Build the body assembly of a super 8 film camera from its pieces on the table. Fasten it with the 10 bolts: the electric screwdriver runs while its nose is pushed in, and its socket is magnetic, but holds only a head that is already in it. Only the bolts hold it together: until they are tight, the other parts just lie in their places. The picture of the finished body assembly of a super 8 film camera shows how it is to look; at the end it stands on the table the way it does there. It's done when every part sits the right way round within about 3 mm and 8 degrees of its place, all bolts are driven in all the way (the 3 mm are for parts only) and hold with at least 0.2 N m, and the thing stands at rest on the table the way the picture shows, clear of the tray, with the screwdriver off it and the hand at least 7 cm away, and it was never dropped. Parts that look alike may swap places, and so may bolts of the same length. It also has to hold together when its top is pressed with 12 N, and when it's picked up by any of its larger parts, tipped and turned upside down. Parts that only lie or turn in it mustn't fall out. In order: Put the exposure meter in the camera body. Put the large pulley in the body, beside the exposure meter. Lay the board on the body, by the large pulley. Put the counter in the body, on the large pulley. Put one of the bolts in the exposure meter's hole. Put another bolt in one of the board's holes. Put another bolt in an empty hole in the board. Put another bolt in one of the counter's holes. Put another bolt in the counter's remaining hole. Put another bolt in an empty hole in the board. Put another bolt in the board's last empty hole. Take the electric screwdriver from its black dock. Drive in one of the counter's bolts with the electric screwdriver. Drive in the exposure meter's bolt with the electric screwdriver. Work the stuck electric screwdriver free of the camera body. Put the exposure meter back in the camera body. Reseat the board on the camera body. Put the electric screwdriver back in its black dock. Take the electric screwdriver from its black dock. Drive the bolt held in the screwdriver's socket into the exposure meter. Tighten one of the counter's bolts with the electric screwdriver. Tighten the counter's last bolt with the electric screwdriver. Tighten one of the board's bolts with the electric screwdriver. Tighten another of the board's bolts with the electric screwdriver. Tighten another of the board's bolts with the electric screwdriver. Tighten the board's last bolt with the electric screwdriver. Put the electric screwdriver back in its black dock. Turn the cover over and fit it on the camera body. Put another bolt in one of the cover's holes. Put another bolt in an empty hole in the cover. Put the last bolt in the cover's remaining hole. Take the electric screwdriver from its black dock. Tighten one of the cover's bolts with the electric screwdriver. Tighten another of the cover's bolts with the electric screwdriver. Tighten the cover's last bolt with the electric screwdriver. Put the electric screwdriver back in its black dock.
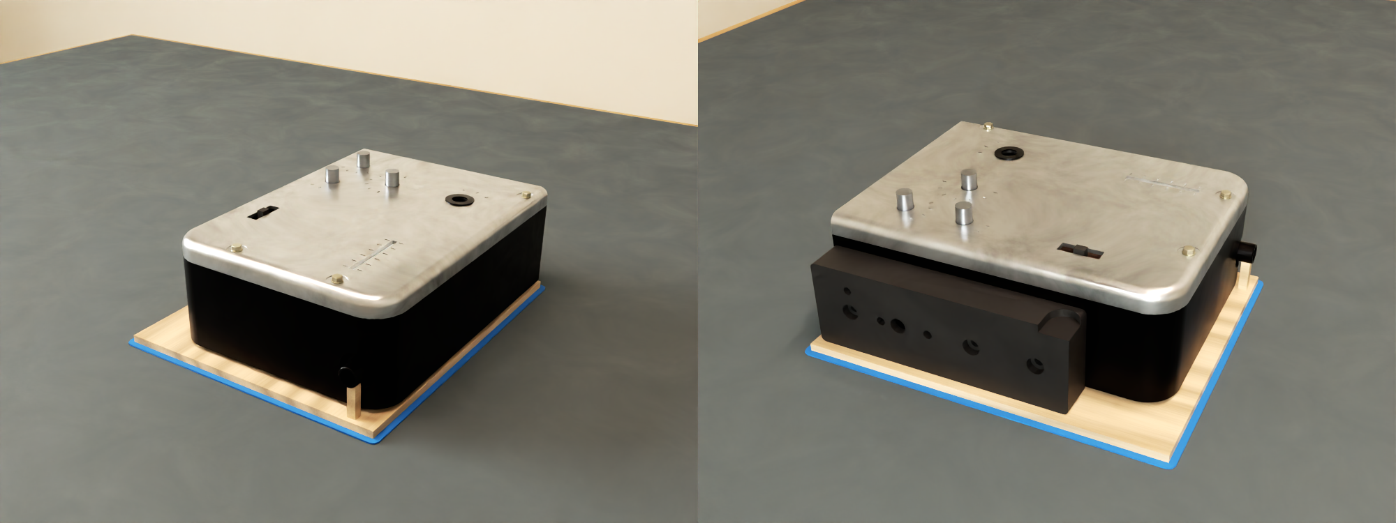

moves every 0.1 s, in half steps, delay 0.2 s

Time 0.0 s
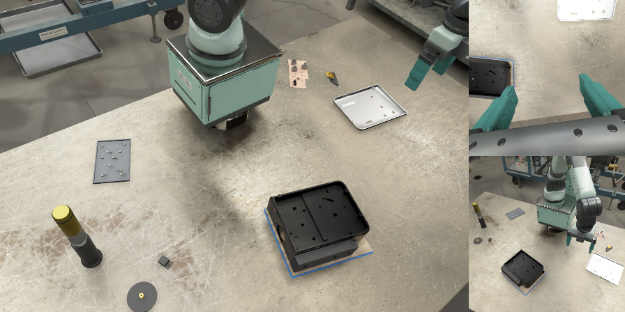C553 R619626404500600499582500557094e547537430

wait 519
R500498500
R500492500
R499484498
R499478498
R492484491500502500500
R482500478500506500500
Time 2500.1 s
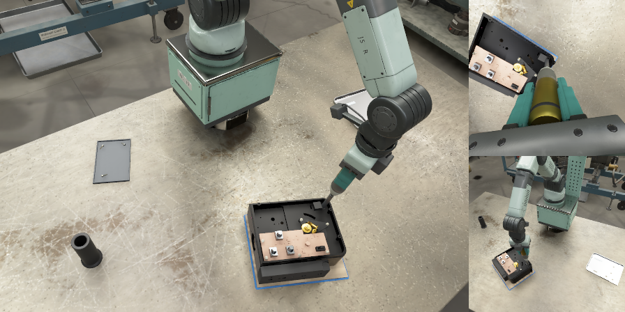C553 R572654353497600509565495576033e533545397

hold
hold
R503504501
R502500499
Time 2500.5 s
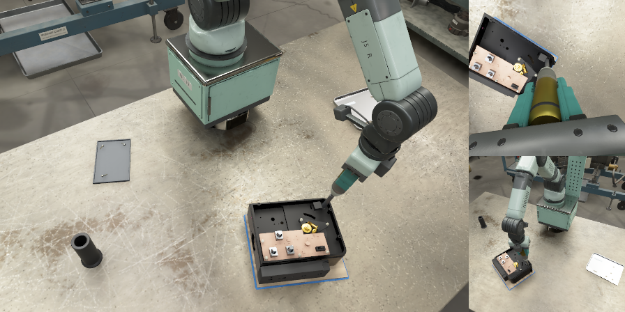C553 R572654352496599511564495576033e534547396

hold
hold
hold
hold
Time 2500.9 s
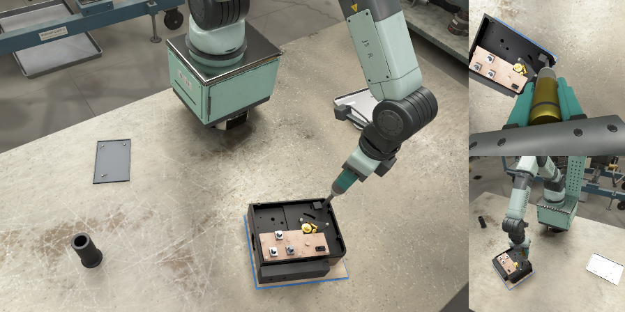C553 R572654352495599510564496577032e534546397

hold
hold
R502502499500500500500
R501502494
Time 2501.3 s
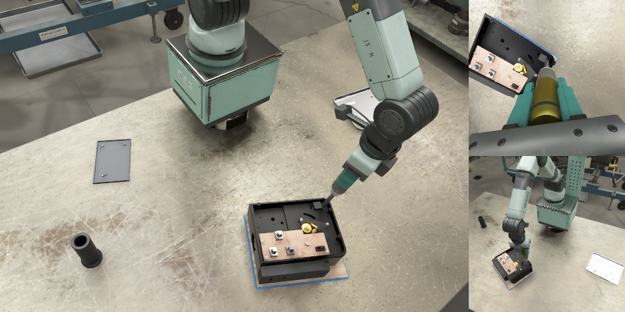C553 R572654352495599510564495577033e534547396

R505500497501500502500
R506498491505500504500
R507500496
R507500503498500504500
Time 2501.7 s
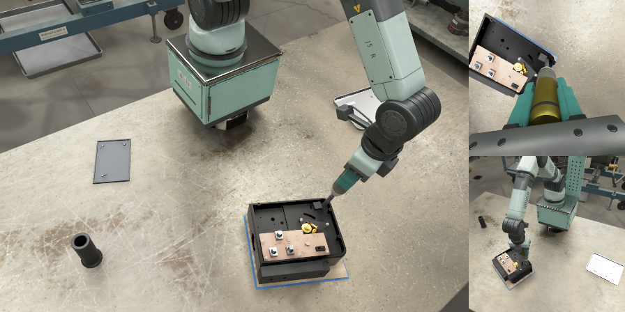C553 R573654351495599512565494576033e535547396

R505498504495500503500
R504496507494500501500
R501496506493498500500
R501496506494498499500
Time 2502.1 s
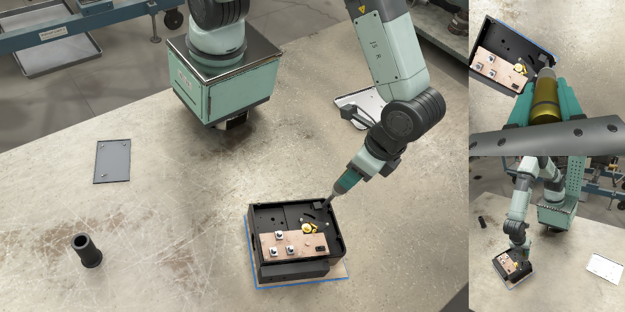C553 R573654352492599510565497576033e536548396

R501496506493500500500
R504498502
R507496500498498504500
R508498497499498506500
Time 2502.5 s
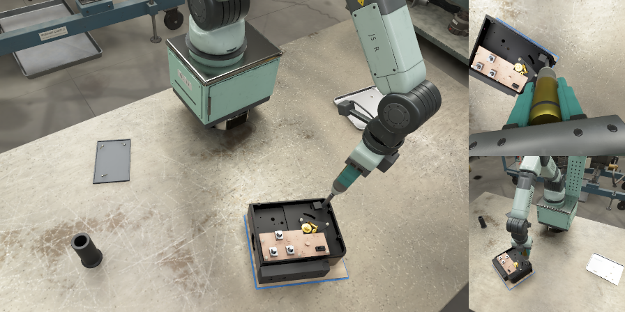C553 R573654354493600507565499576033e536546399

R510498496500500507500
R511498495500500507500
R510498501
R507498503495498503500
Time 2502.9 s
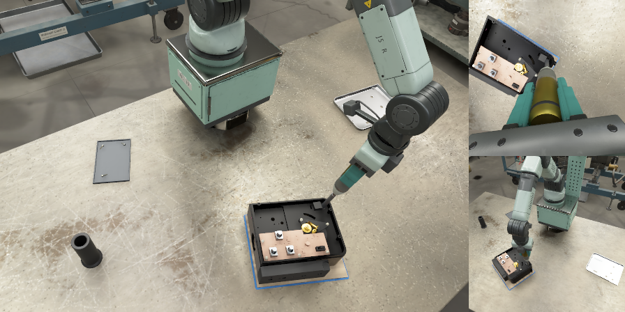C553 R575654353489599508565501576033e538547399

R503498505493498500500
R500498504492500498500
R500496507492500498500
R499498506493498497500
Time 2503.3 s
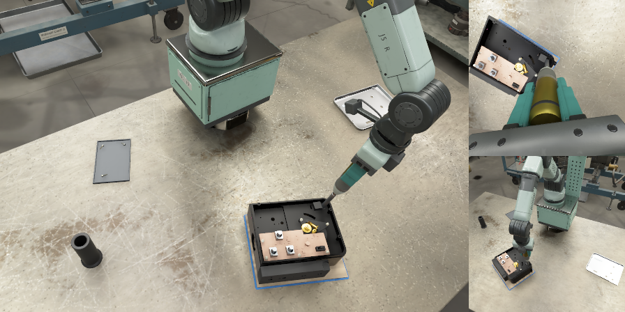C553 R575654354489599505565503576034e538546400

R501496502496498500500
R505496504
R507498503495500503500
R509498504494500506500
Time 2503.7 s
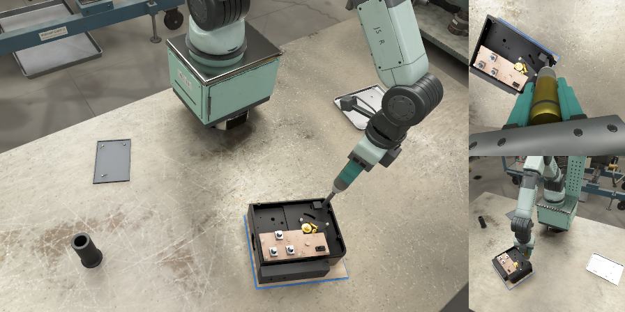C553 R574653355490599503564504577033e537545401

hold
hold
hold
hold
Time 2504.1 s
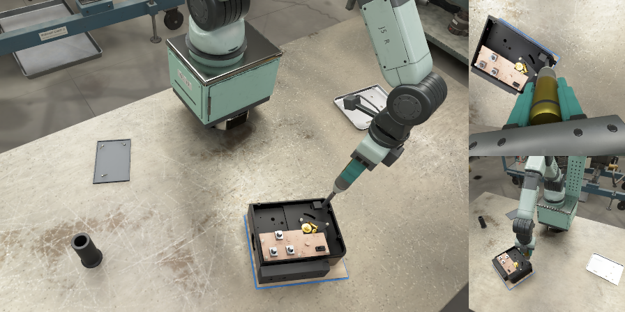C553 R575653355489599502564506576034e539545402

hold
hold
hold
hold
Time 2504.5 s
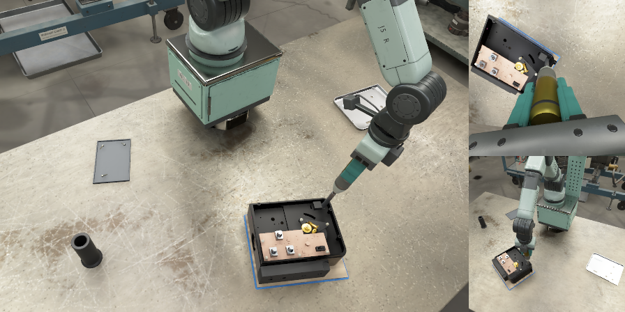C553 R575653355489599502564505576033e539545402

hold
R503502501
R504500502
hold
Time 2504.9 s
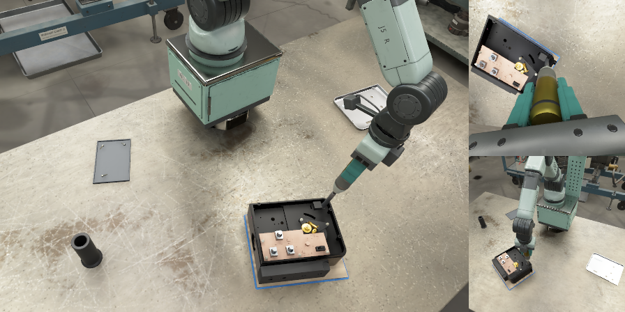C553 R575653355489599503564505576034e539545402

R506502501498500504500
R508500502496498505500
R509498504496498505500
hold
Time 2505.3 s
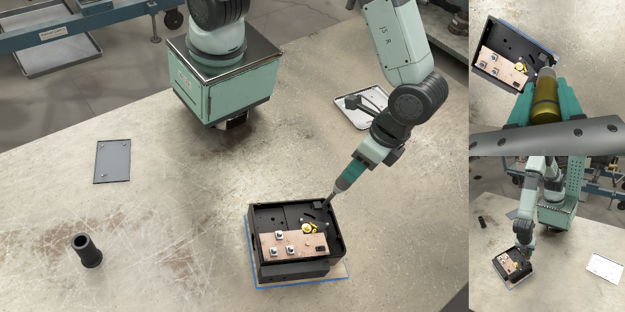C553 R576653355488599502564506576033e539545402

R504498502
R500498504494498499500
R499498506492498495500
R498496504492498495500
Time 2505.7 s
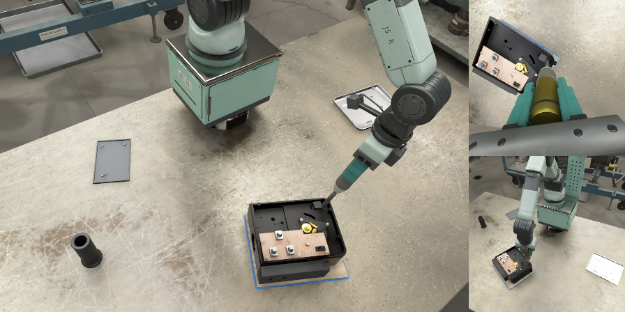C553 R576653356487599502564507576033e540546402

R499498503
R501496502494498499500
R504498502
R509498504493500504500
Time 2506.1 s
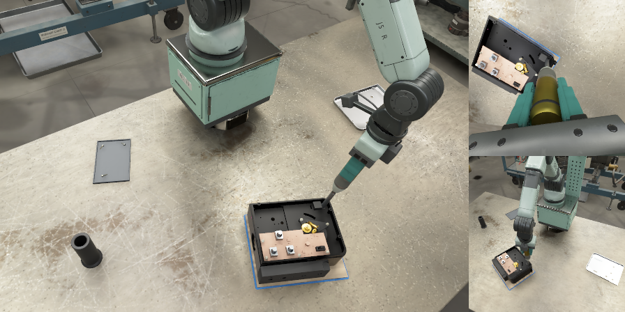C553 R574653356489599501564506577034e538544403

R512500504493500507500
R512500504493498507500
R509498504
R508498505493498504500
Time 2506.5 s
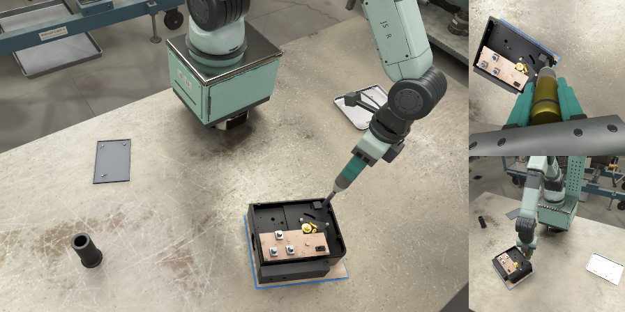C553 R575653356487599500564508576034e540544404

R505498504494498501500
R501498502493498497500
R498496501494498494500
R496496500495498496500
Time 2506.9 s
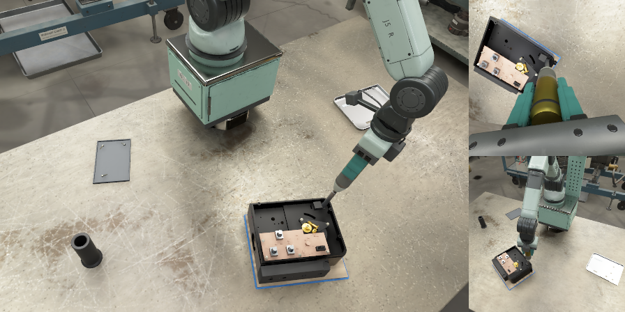C553 R576652357487599499564509576034e540544405

R499496503493498497500
hold
R507498503
R509498504492500503500
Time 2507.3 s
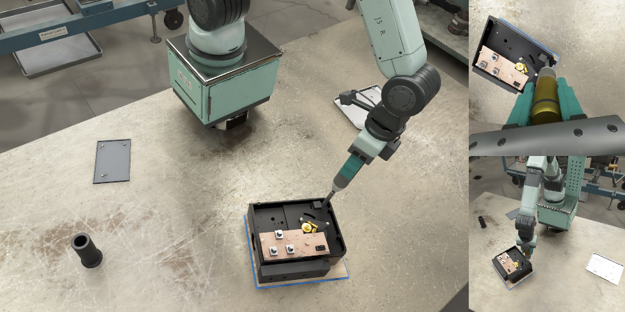C553 R574652357490599499564507576033e538543405

hold
hold
R504498502494498501500
hold
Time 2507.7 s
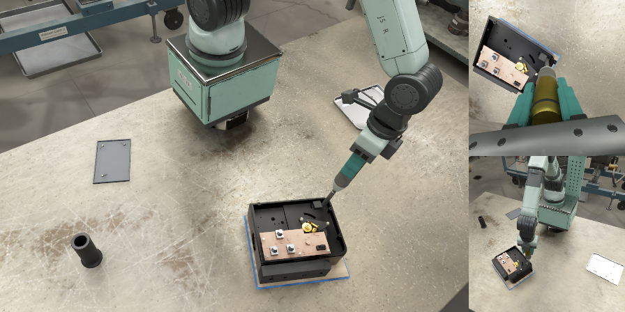C553 R575652357489599498564509576033e538543405

hold
hold
R504500500
R503498501
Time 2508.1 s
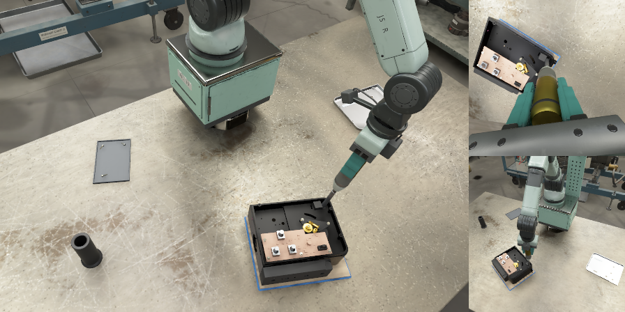C553 R575652358489599498564509576034e538542406

hold
hold
R504500500
R503498501
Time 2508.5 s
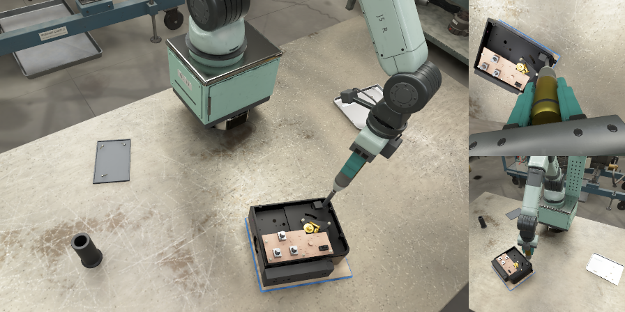C553 R575652358490599498564508576033e538542406

R504498502
R508498505492498505500
R509502506490498506500
R506500506489498502500
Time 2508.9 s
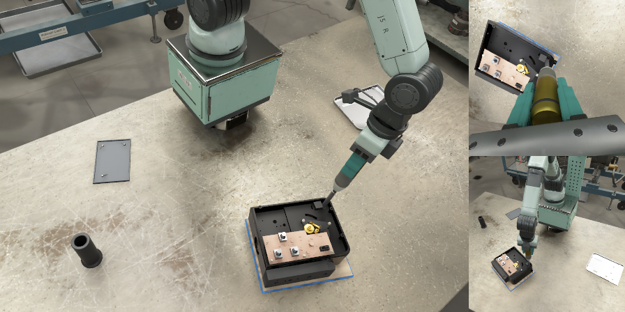C553 R575652358489599498564509576034e538543405

R502498503
R498498501493500500500
R494498501493500497500
R493498500495498496500
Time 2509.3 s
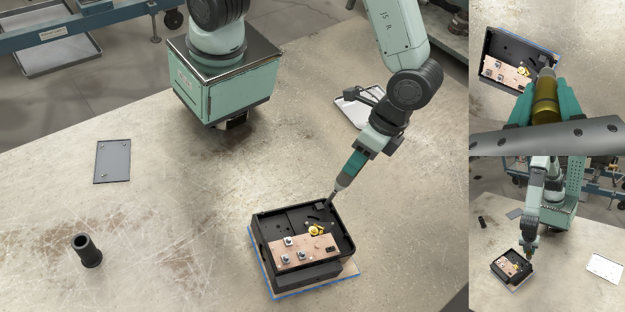C553 R576652358488599496564511576034e539542407

R493498500495498496500
R496498500
R499498503491500501500
R503498505489500502500
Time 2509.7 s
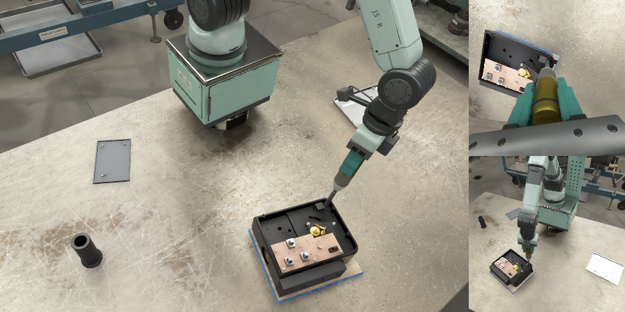C553 R574651359492600496564508576034e536541407

R506498506488498503500
R507500507486498504500
R504500507
R501498502491500501500
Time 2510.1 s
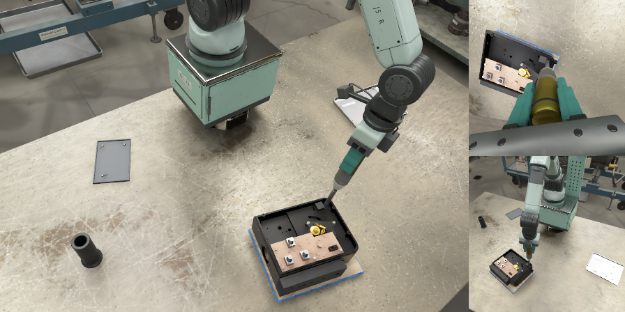C553 R575651360491599493564511576034e537540408

R497498499492500498500
R496496498
R494496494495498496500
R493496493497498495500
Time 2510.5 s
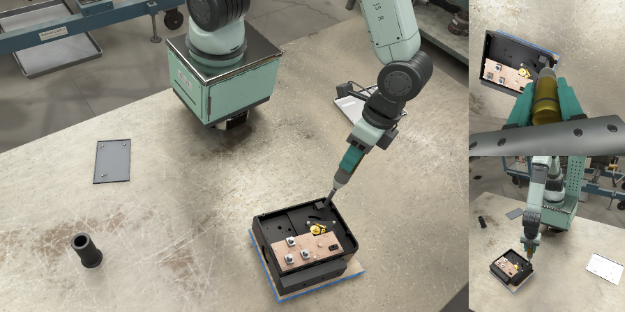C553 R574651361492599492564512576033e537539410

R494496494
R496498498493500500500
R497498499492500498500
R497498502488500500500
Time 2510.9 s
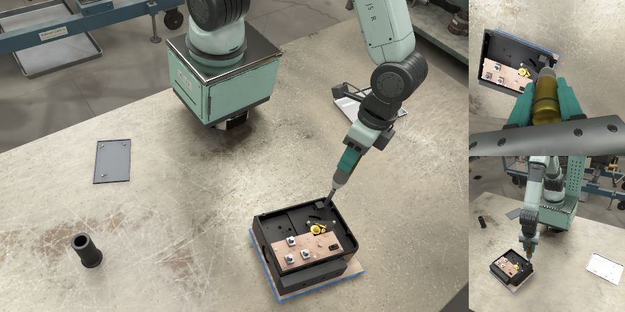C553 R573651360495600493564508576034e535539409

R499498503
R498498501489500502500
hold
R498498497491500501500
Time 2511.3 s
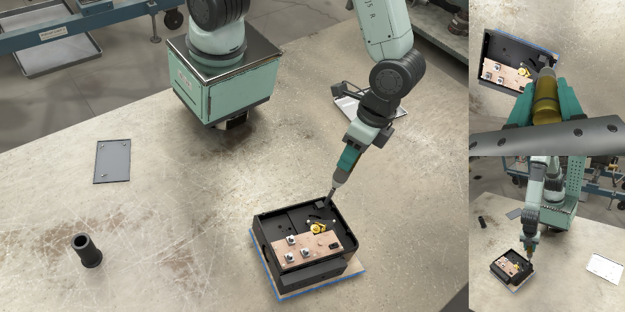C553 R573651361495600492564509576034e535538410

hold
hold
hold
hold
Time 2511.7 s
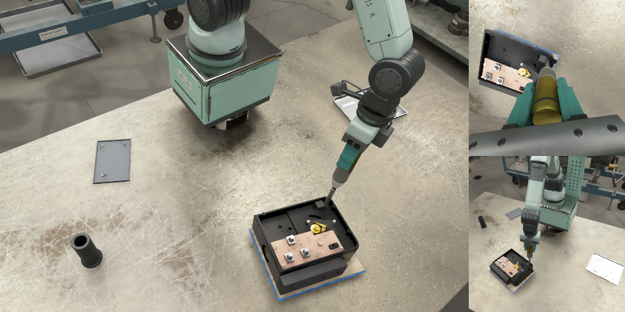C553 R573651361496600491564509576034e535538410

hold
hold
hold
hold
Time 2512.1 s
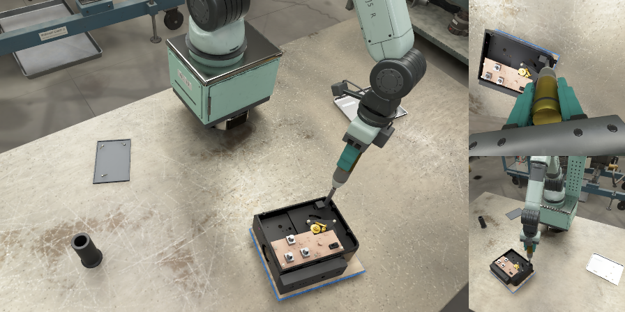C553 R573651361495600492564509576034e535538410

hold
R498500501487500501500
R498500504486500500500
R497502502487500498500
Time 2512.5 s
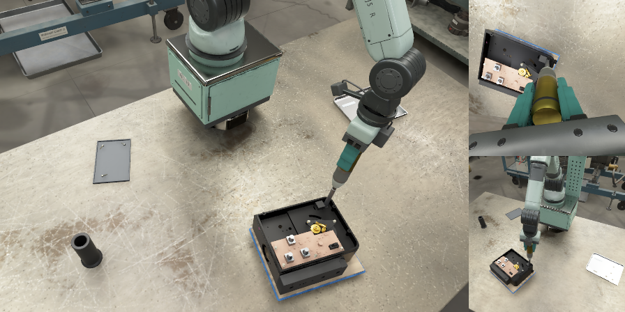C553 R573651361495600492564509576034e535538410

R494498499
R492496495492498498500
R492498491495500496500
R493496488496500498500
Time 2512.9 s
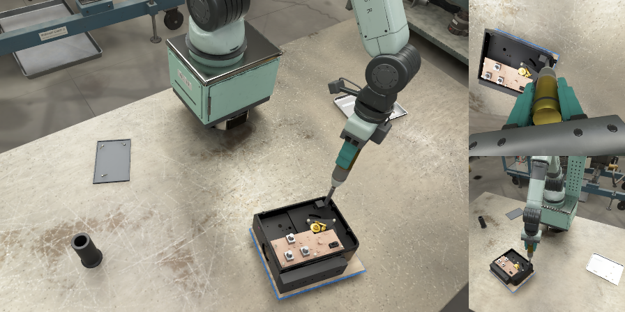C553 R573651362497599489564510576034e534537412

R494496490494500499500
R495498492493500497500
R494498494
R493498500487500498500
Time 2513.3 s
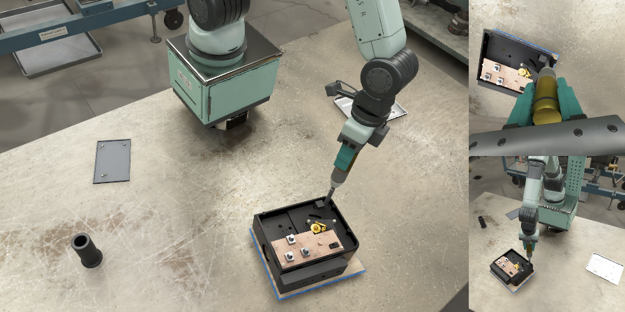C553 R572650361499600493564506576034e532537410

R493500504485500498500
R492500503486500497500
R492500503486500497500
R492498498489502497500
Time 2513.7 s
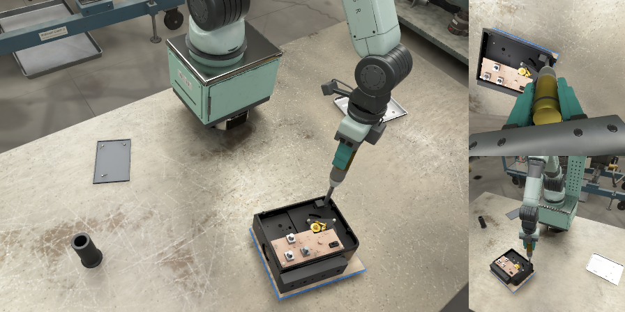C553 R571650362502599490564506577034e531536411

R491498496491502496500
R492498491493500497500
R493498485497500499500
R495498484497500499500
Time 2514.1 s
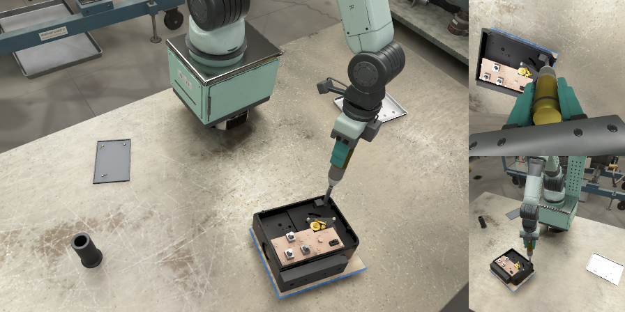C553 R570650363504599489564505576033e529534412

R495498484497500499500
R494496487
R494498490491502496500
R490500495487502494500
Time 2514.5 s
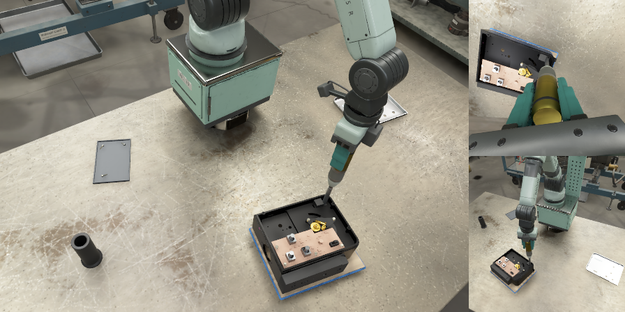C553 R570650361504600495564501577033e528536409

R488498496487500494500
hold
hold
hold
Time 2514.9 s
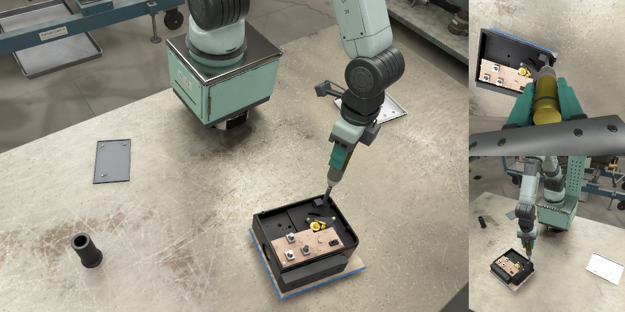C553 R569650361506600493564501577033e527535410

R494498494492502498500
hold
hold
hold
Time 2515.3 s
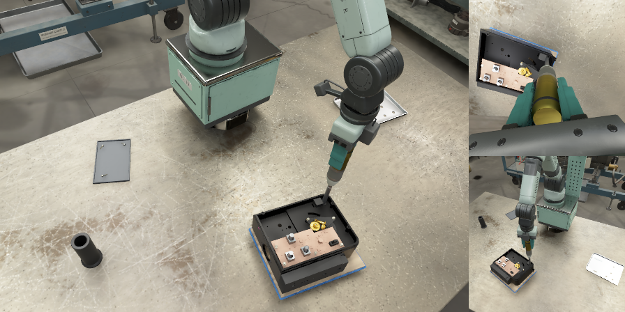C553 R569650361507600493564501577034e527535410

hold
hold
hold
R495502492
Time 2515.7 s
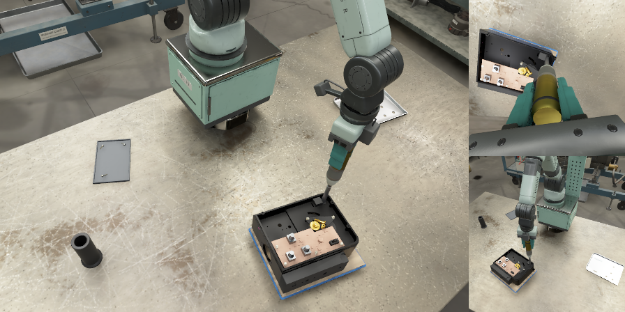C553 R569650361507600493564501577034e526535410

R493500493
R490498495489502497500
R489498497486502497500
R491502496
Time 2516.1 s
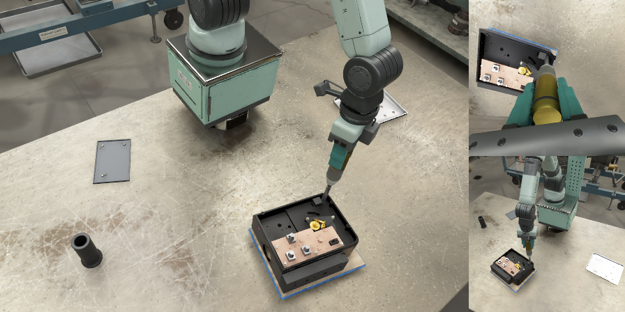C553 R569650362507600493564501577033e526534410

R491500494
R495498492493502500500
R494496487494500501500
R498496485495500503500
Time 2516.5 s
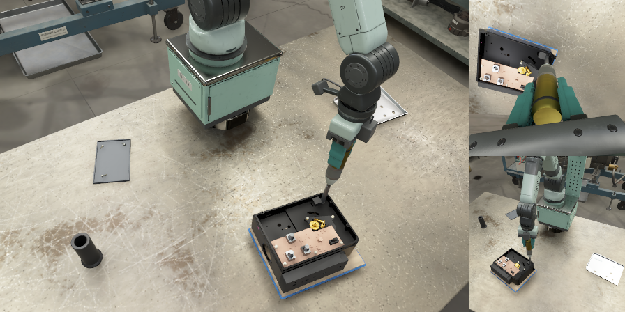C553 R568650362508599491564501577034e526534411

R498498485495502503500
R498498485
hold
R493498493487500498500
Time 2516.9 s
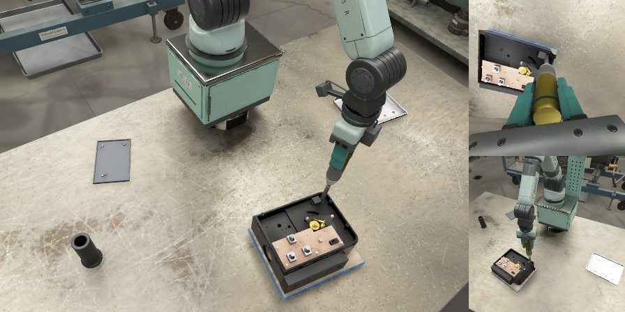C553 R569650361506600495564500577034e527535409

R489498497486502497500
R488498500485502495500
R489500502486500497500
hold
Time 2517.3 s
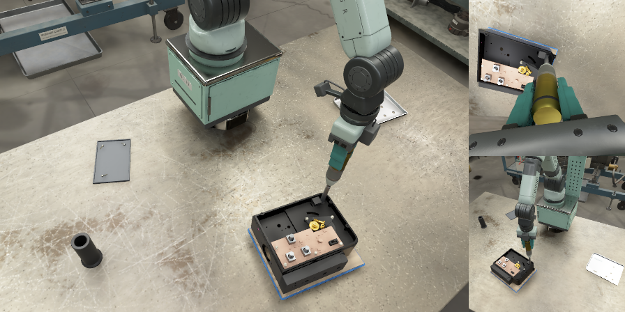C553 R569649361507599493564501577034e526535410

R491498494489502497500
R494496490492502498500
R497500488494502501500
R500496486495500503500
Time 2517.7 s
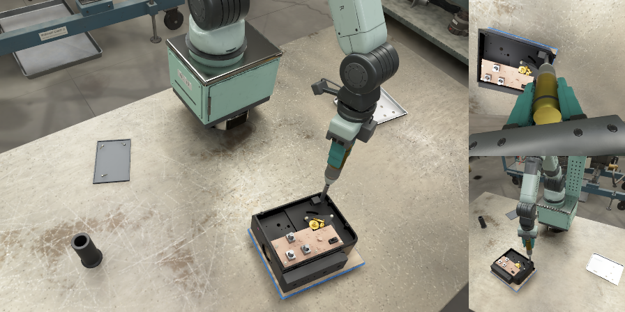C553 R568650362508599492564501577034e526534411

R499496484495502503500
hold
hold
R494496494488500500500
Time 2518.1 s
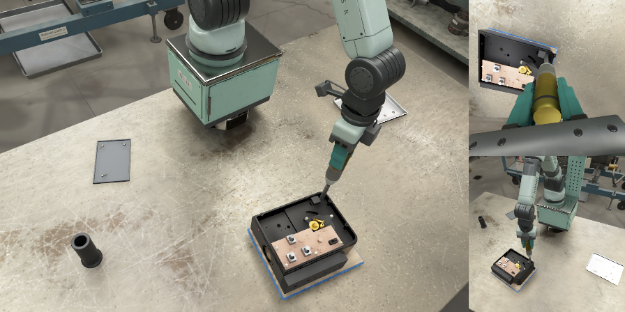C553 R569650361506600495564500577034e527535409

R491498496486500497500
R491498496
hold
hold
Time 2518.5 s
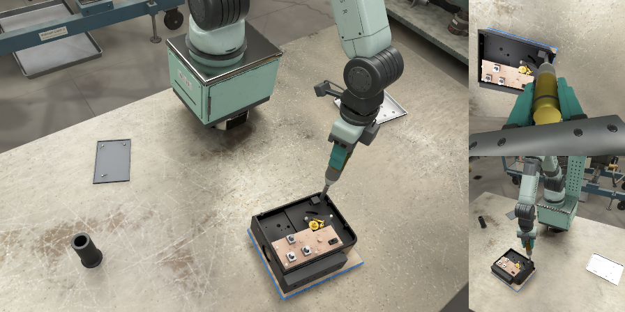C553 R569650361508599493564500577034e526535409

hold
hold
R495498492
hold
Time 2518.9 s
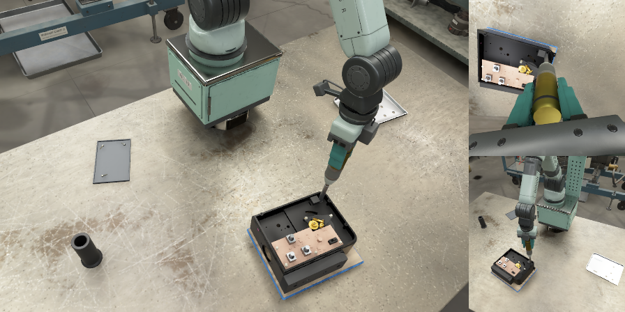C553 R569650361507600493564500577033e526534410

hold
hold
hold
hold
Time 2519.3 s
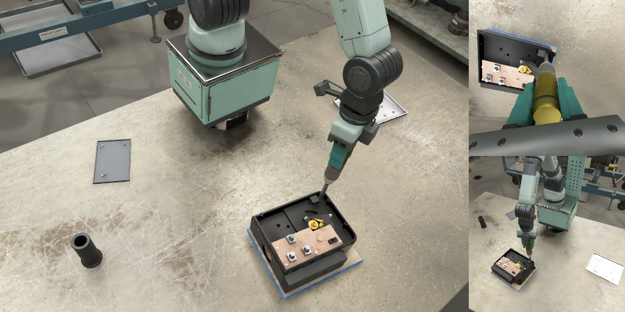C553 R569650361507600494564500577034e526535410

R493502493
R492498495487502498500
R489498497486502497500
R491500496486500497500
